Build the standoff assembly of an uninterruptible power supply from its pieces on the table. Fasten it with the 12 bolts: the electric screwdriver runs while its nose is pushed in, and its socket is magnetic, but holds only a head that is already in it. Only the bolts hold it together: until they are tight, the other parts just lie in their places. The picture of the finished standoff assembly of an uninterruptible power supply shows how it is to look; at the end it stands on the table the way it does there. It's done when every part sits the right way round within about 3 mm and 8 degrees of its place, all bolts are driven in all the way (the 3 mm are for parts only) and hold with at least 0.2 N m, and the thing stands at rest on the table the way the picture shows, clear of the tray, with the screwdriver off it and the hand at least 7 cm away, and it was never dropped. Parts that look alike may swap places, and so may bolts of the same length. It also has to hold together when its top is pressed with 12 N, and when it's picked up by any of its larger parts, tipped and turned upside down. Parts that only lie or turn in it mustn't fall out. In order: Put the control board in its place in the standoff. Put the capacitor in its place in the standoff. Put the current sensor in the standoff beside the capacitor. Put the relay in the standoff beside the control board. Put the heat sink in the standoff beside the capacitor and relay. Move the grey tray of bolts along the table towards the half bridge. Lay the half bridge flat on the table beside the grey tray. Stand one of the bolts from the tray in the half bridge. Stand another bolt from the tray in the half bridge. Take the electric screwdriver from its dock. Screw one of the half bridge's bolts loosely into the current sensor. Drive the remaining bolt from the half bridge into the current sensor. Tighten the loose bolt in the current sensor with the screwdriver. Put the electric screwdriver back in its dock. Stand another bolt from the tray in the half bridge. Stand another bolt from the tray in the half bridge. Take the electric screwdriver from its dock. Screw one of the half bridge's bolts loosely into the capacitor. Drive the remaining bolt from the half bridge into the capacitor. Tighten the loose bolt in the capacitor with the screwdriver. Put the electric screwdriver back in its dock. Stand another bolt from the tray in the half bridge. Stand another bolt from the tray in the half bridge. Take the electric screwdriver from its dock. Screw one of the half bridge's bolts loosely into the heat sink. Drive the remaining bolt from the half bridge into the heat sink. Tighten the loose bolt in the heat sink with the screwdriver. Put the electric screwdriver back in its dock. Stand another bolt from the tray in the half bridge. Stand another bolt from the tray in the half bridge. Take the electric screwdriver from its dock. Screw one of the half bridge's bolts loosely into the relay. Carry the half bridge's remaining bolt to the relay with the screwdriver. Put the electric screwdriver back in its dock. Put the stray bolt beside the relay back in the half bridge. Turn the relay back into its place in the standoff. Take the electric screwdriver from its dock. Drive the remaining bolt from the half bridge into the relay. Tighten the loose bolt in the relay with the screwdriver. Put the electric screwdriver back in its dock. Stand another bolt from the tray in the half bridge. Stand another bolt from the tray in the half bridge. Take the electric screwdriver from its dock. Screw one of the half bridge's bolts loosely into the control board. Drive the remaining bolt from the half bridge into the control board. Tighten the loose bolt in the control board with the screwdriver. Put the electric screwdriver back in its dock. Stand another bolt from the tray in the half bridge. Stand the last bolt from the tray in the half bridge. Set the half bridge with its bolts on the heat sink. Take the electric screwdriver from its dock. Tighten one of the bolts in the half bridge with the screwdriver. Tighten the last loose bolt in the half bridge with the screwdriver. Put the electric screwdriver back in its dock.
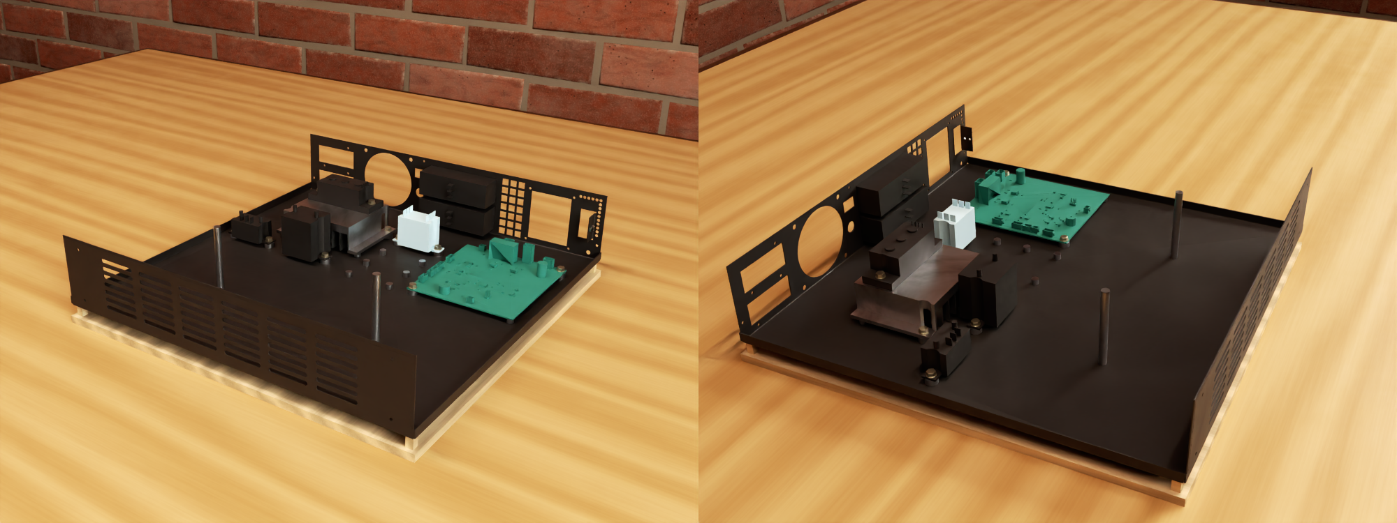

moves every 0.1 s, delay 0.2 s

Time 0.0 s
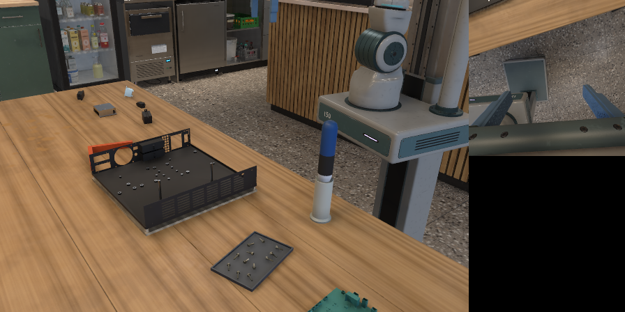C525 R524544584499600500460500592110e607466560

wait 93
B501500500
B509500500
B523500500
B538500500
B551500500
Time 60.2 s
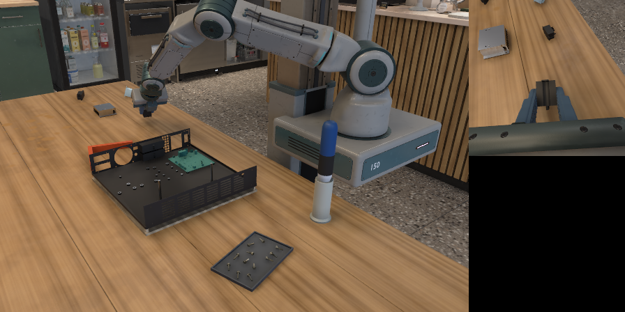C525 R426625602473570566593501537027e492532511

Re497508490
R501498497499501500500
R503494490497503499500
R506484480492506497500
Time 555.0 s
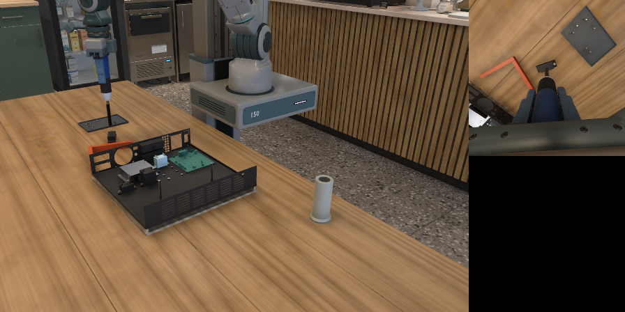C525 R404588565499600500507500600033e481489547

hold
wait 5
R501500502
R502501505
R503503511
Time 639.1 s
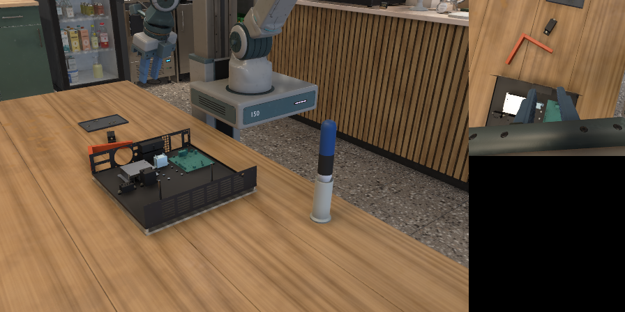C525 R447574523472593522555497583031e544499530

R547501465498477495500
R549502466499477495500
R549502465499478495504e516493522
R549501465498478495500
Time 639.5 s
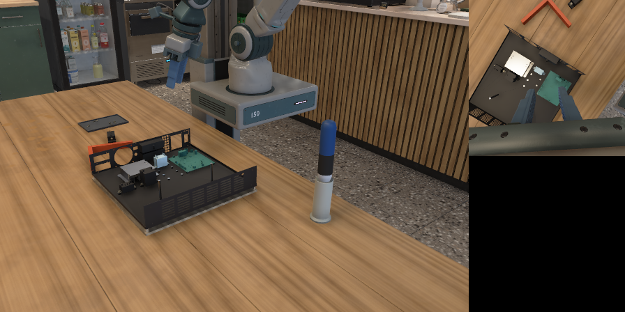C525 R466574509473596510526497597035e555494542

R549501465499477495500
R549501465500477495500
R549500466500477495504e504496509
R549499467500478495500
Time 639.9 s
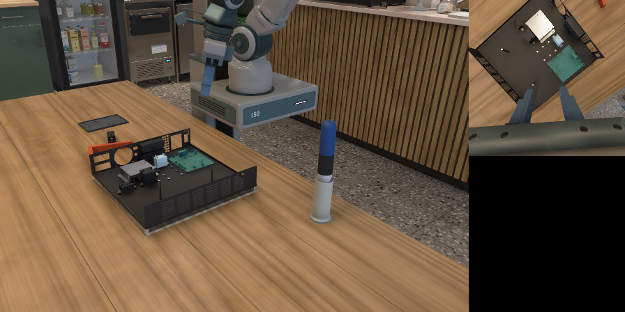C525 R486575495477597501493498600039e560491550

R550498468500477495500
R549498468501477495500
R549498468502477495507
R549498467502478495500e501507490
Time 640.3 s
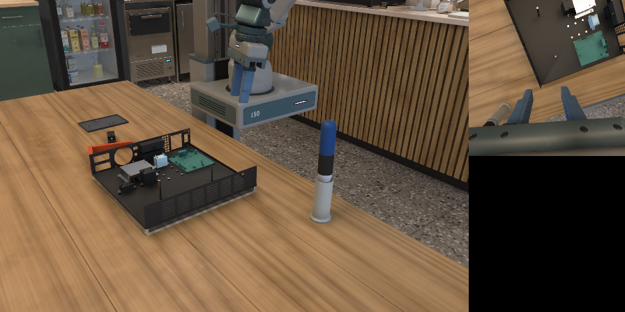C525 R506574481485599495462499592043e561490553

R549497465502478495505
R549496464502478495500
R547495465503477496505
R547495467503478496500
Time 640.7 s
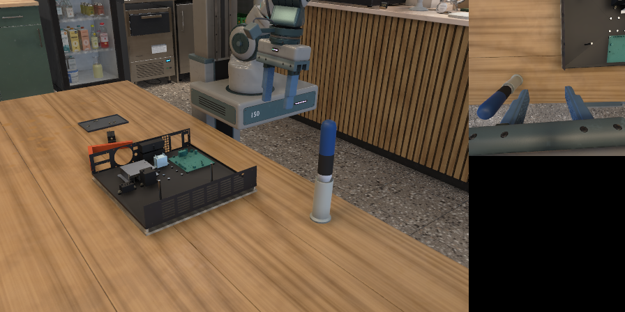C525 R524573469492599495438499578055e561493550

R546495469503479496500e501519477
R536496476502483497500
R525498484502488498500
R512499493
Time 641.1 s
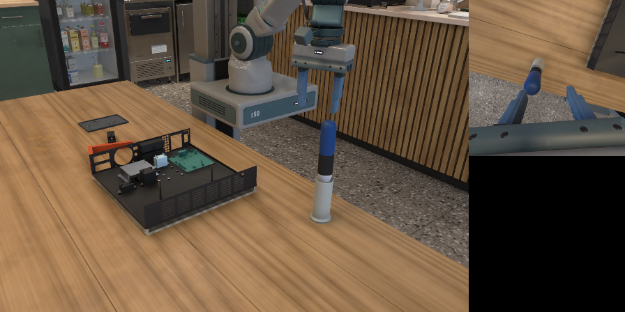C525 R545571454498600498415500552060e561499541

R504499497500498499505
hold
hold
R499500500500500500497
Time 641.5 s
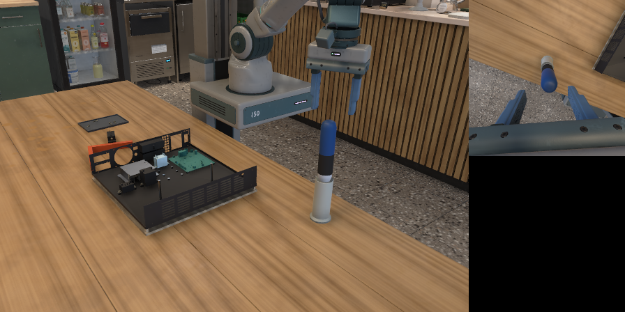C525 R550571451500600499411500546064e561502537

hold
R500500500
hold
hold
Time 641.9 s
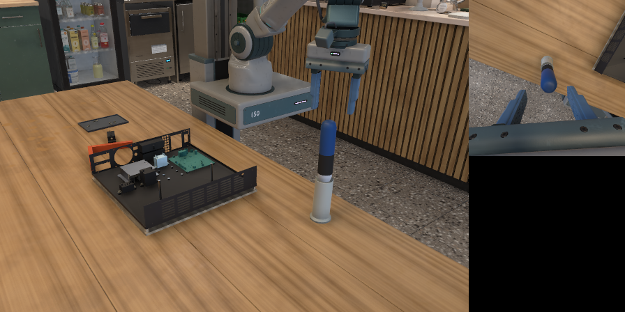C525 R550570451500600499411500545062e561502537

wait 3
R499503501
R499508501499500500500
R499515501499500500495
R499524500
R499531500500500501494
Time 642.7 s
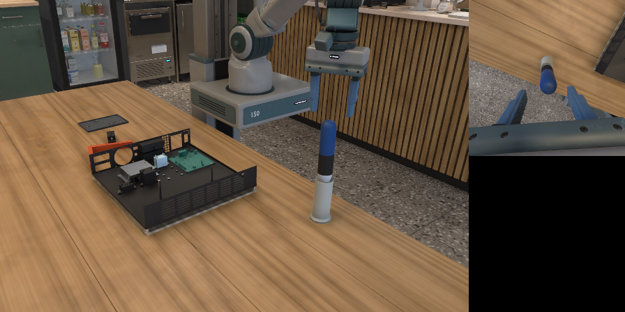C525 R550573451500600498411501545059e561502538

R500533500
R500533501500500500495
R499534501e507512494
R499531500
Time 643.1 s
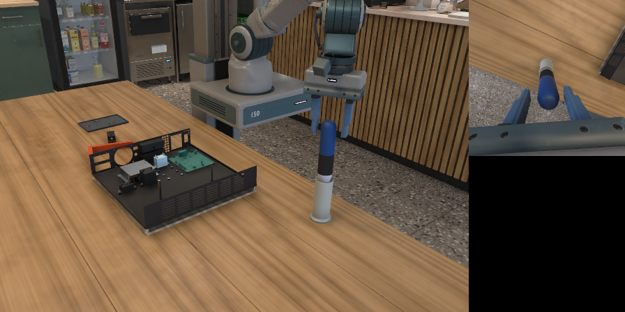C525 R550585451499600498411500545046e563505536

R501523500
R500515501
R499508500
R500504500499500500503
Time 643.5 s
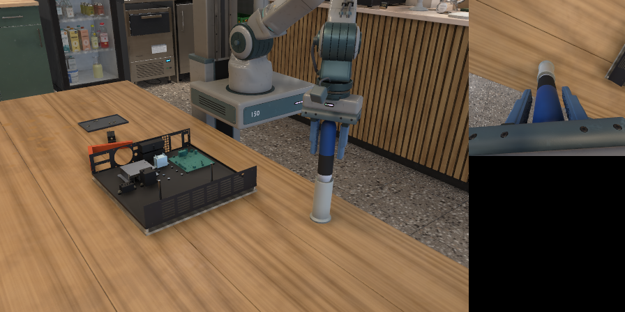C525 R549596451499600499411500545046e565509534

hold
R500502500500500500500
R500502500501500500495
hold
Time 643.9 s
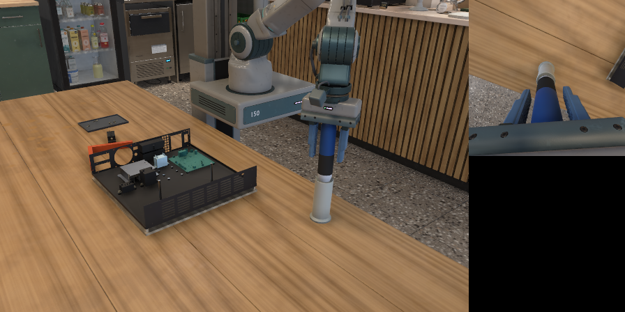C525 R549597451499600498411501545049e565510534

hold
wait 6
R500502500500500500460
R500502500500500500460
R500502500500500500467
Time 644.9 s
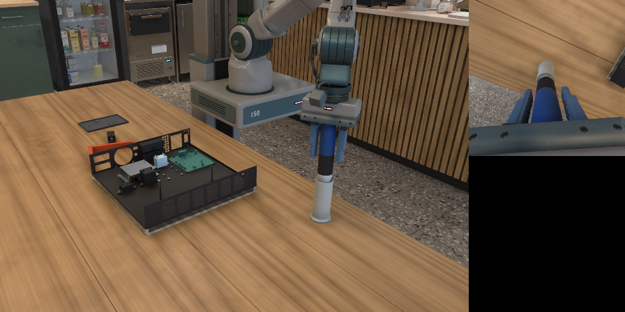C525 R549597451500600498411500545044e565510533

hold
hold
R499499501
R499494501
R499485501
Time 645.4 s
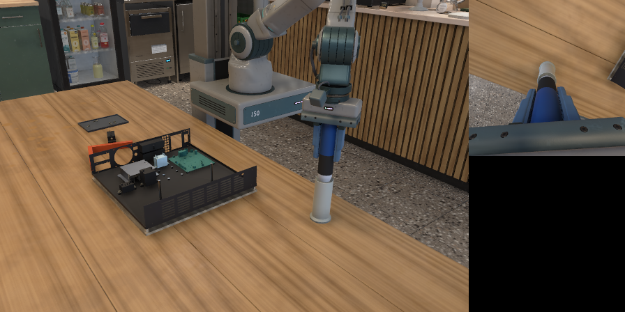C525 R550597451500600498411501545033e565510533

R499475501
R500469500
R500467499
R501467499
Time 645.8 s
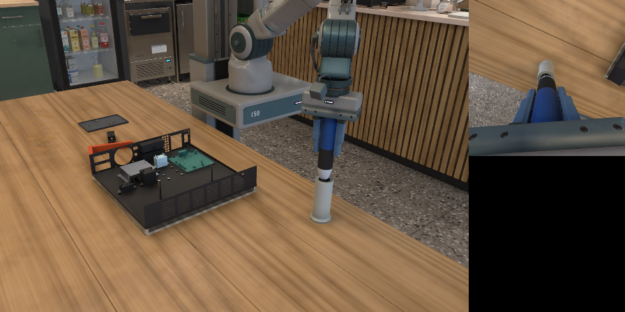C525 R549593451500600498411501546033e564508535

R501468500e498493505
R500469500
R499469501
R497470502500501500500
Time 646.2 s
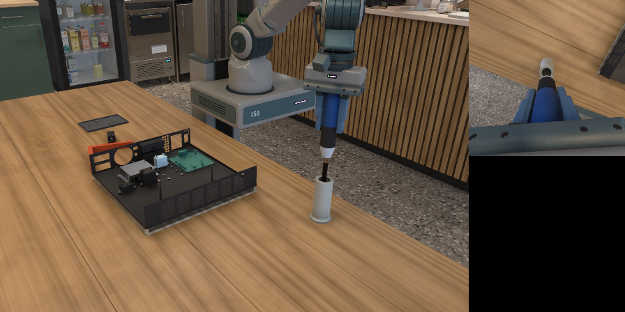C525 R549580451500600498411501546033e562504537

R494473503
R488479508500503500500
R479484515500504500500
R469492523500506500500
